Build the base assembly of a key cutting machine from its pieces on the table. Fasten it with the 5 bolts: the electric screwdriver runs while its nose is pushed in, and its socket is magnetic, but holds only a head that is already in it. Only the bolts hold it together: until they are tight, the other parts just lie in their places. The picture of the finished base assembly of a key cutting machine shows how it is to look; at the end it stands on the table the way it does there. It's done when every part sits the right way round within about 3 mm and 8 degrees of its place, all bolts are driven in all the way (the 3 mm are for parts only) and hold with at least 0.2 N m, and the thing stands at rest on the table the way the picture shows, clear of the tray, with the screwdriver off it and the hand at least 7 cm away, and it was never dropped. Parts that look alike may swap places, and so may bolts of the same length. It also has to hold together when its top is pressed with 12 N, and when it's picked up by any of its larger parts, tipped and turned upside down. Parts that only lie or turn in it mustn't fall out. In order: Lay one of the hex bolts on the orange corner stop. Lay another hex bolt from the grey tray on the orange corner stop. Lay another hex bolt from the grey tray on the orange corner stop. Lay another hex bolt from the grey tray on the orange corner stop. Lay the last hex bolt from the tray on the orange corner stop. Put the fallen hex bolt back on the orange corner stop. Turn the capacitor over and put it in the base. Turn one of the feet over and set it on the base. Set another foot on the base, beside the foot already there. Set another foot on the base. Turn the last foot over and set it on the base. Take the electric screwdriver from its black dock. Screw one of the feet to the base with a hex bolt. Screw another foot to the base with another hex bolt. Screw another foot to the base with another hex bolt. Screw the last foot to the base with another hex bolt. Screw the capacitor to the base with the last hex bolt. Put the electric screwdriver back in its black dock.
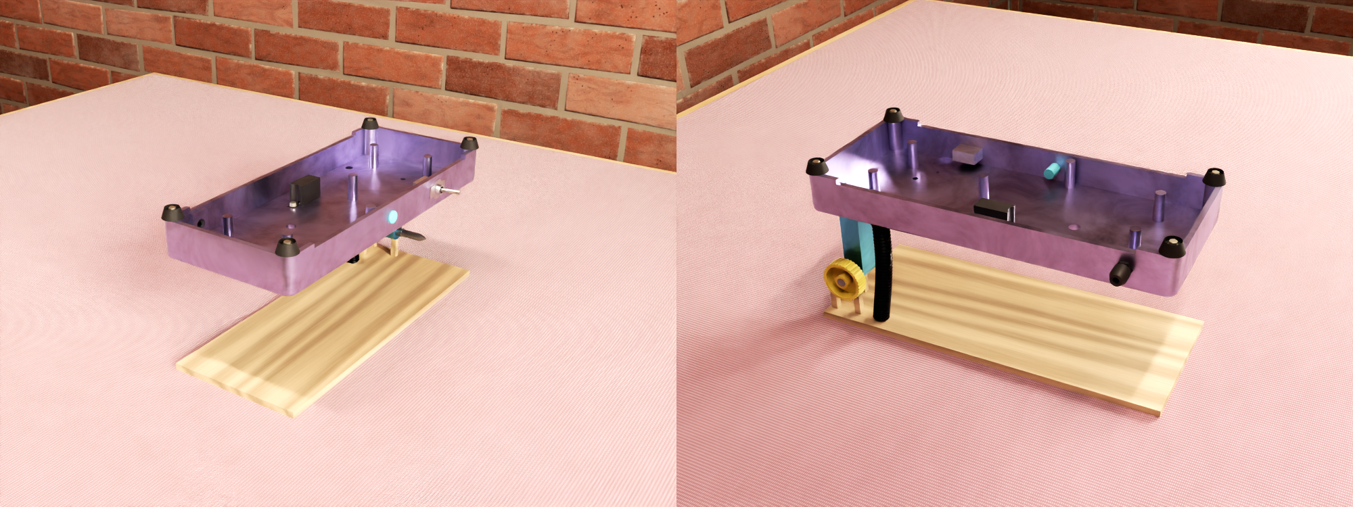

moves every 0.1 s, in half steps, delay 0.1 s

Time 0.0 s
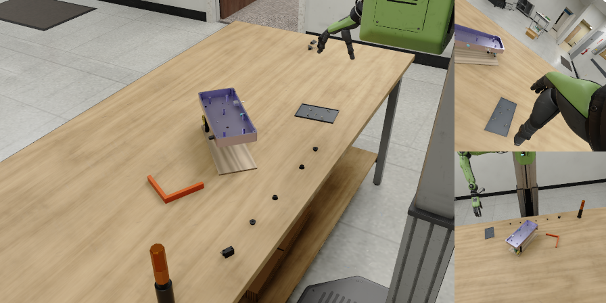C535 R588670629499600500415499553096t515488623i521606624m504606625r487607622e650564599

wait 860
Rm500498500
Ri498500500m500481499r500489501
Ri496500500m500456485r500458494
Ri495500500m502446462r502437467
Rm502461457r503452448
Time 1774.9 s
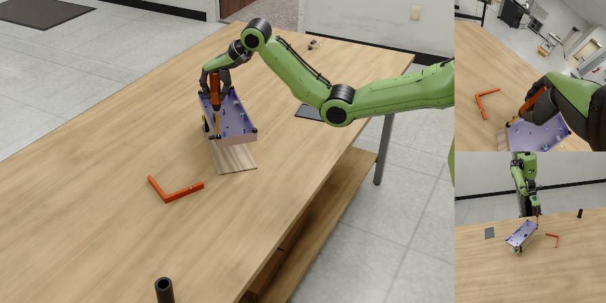C535 R486660543492600501410493543021t515529624i524564625m506567625r490543556e567657517

R500498500
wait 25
Rt502521493
hold
hold
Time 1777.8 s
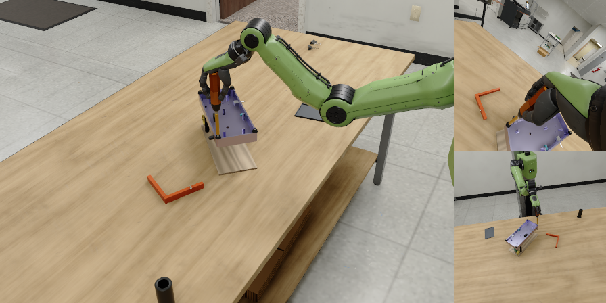C535 R486661543492600501410493543021t515529624i524564625m506567625r490543556e567657517

Rt501521493
Ri499494498
R502498501
hold
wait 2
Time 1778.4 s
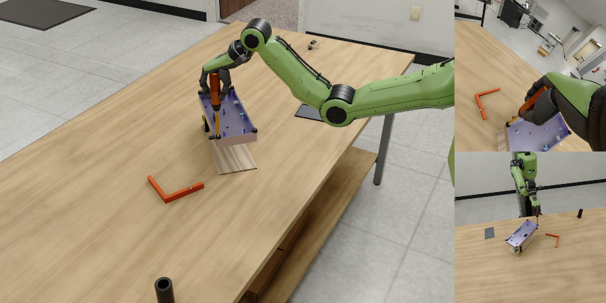C535 R486661543492600501410493543021t516530624i525564625m506567625r490543556e568657517

R499498502
R499500502
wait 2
R503498499
R503500499
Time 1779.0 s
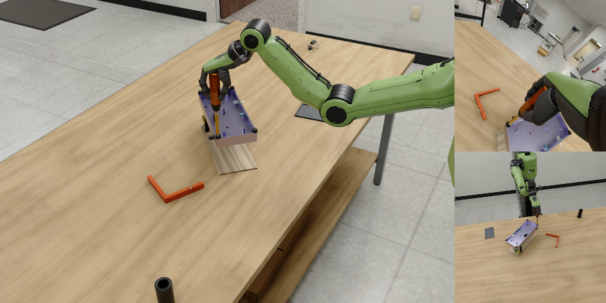C535 R486661543492600501410493543021t516530624i525564625m506567625r490543556e568657517

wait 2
R500498500
hold
R501500498t500521493
hold
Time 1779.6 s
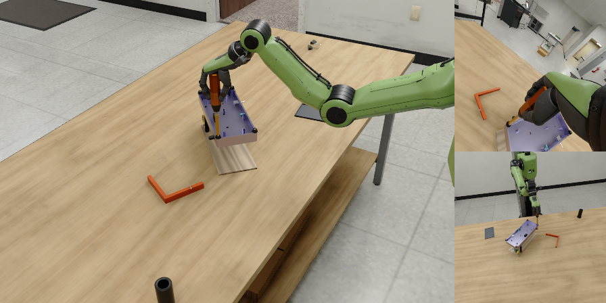C535 R486661543492600501410493543021t516530624i524564625m506567625r490543556e568657517

hold
hold
hold
Rt501521493
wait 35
Rt502521493
hold
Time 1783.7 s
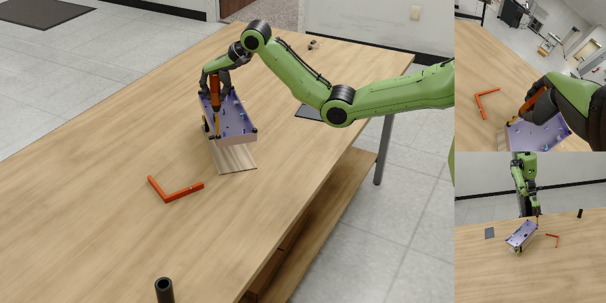C535 R486662543492600501410492543021t515530624i524564625m506567625r490543556e568657517

hold
Rt501521493
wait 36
Rt500521493
hold
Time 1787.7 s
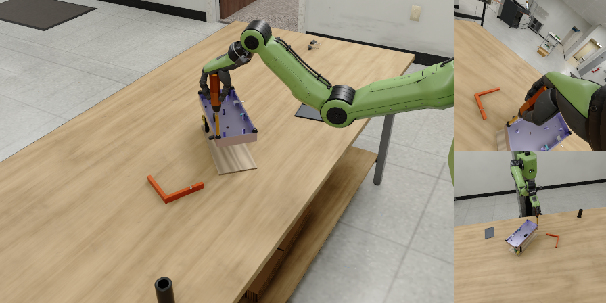C535 R486662543492600501410492543021t516530624i524564625m506567625r490543556e568657517

Ri498495499
Rt501521493
hold
Ri499494498
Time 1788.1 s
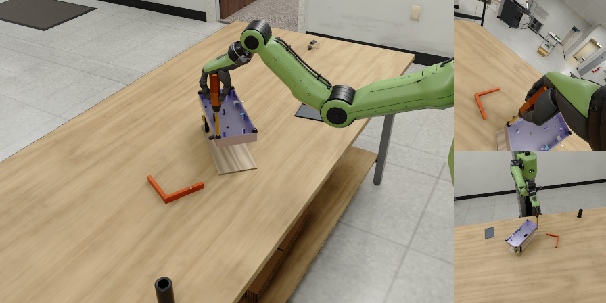C535 R486661543492600501410492543021t515530624i524564625m506567625r490543556e568657517

hold
hold
Ri499494499
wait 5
R500500500t501525491i499492498m499484493
R500502500t502529489i498490497m499482492
R500506500t502530488
hold
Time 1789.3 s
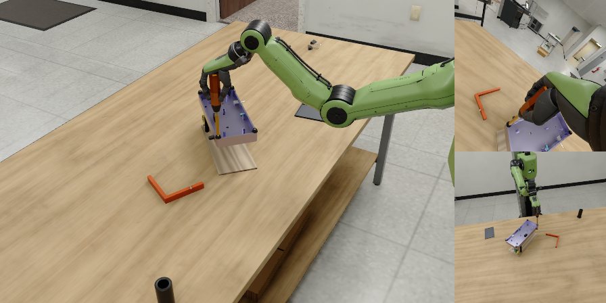C535 R486662543492600501410492543020t515530624i524564626m506567625r490543556e568657517

R500508500i499489497
hold
R499508502
R499510502
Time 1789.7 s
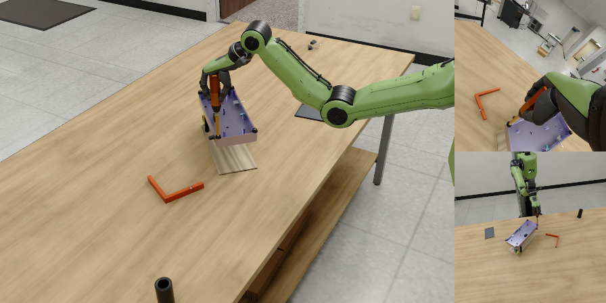C535 R486662543492600501410492543020t515530624i524563626m506567625r490543556e568658517

hold
R500510500
hold
R500510500
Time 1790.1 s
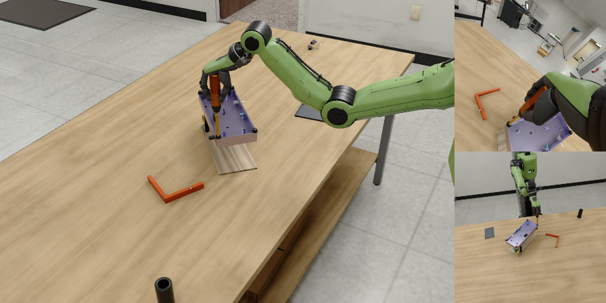C535 R486662543492600502410492543020t515530624i524563626m506567625r490543556e568658517

R499512502
hold
hold
Ri498490496
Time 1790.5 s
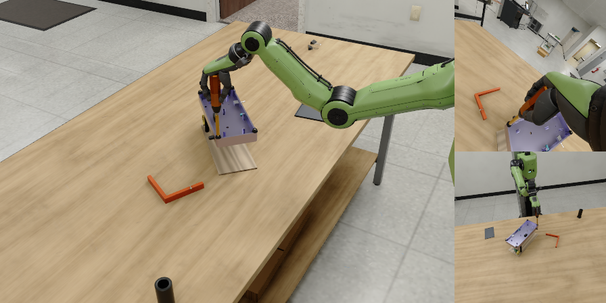C535 R486662543492600502410492543020t515530624i524563626m506567625r490543556e568658517

R500512500
hold
hold
hold
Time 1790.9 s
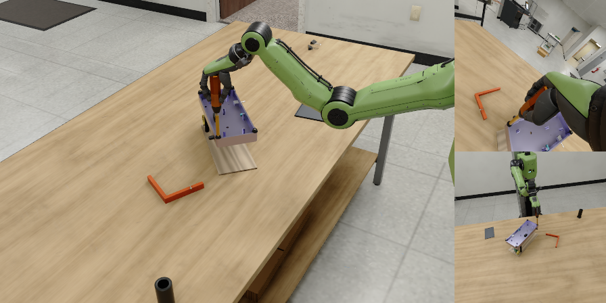C535 R486663543492600502410492543020t515530624i524563625m506567625r490543556e568658517

hold
R499512502
hold
hold
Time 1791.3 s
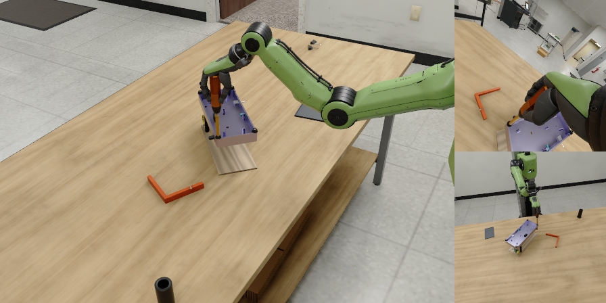C535 R486663543492600502410492543020t515530624i524563625m506567625r490543556e568658517

hold
hold
hold
R499512502
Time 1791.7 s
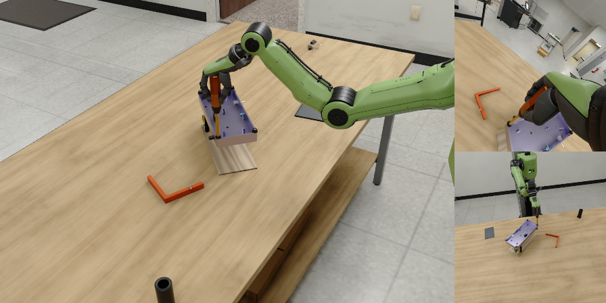C535 R486663543492600502410492543020t515530624i524563625m506567625r490543556e568658517

hold
hold
hold
hold
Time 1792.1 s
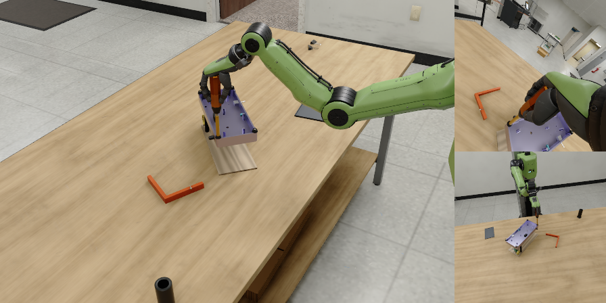C535 R486663543492600502410492543020t515530624i524563625m506567625r490543556e568659517

hold
hold
R499512502
hold
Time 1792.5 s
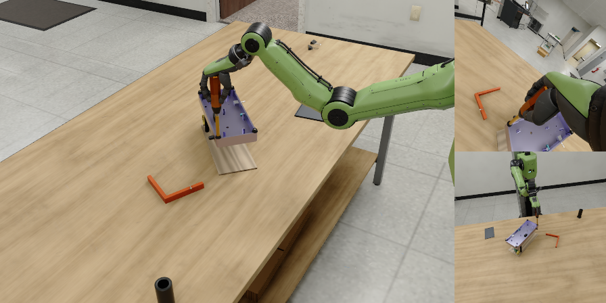C535 R486663543492600502410492543020t515530624i524563625m506567625r490543556e568659517

hold
hold
hold
hold
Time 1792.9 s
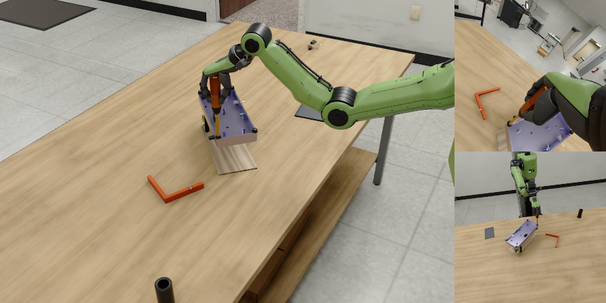C535 R486663543492600502410492543020t515530624i524563625m506567625r490543556e568659517

R499512502
hold
Rt509529489i498492498m499479491
R499500504500500500500t514529488i498495498m498478490
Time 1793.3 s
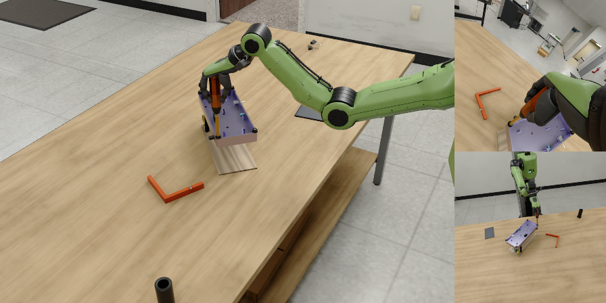C535 R486664543492600502410492542019t506531623i524560624m507569625r490543556e568659517

R500500504t511529488i498493497
Ri498490497m499480491
hold
Ri498488496
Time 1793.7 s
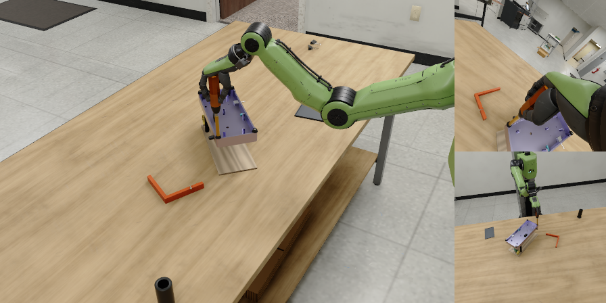C535 R486663543492600502410492542020t516531624i524564625m506568625r490543556e568658517

Rt504528489
hold
hold
hold
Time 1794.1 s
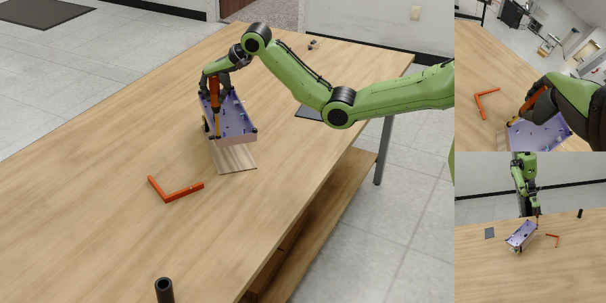C535 R486663543492600502410491543020t516531624i524564625m506568625r490543556e568658517

hold
Rt503528488
hold
hold
